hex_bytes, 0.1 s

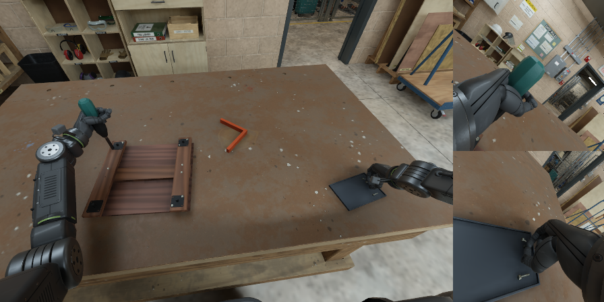R 477 592 370, 0 100 0, 25 0 97, 0, tips 15 33 89, 16 45 90, 5 37 55, -8 35 50, -18 34 45. L -375 408 531, 80 1 60, 60 9 -80, 0, tips 12 -37 97, 18 -23 94, 6 -33 65, -8 -32 64, -19 -31 62. Base. Camera 592, 0 75 66, 100 0 0

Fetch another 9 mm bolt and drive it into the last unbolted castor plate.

800800800800800800FFF800800800800800800800800800800800800800800800800800800800800800FFF800800800800800800800800800800800800800800800800800800
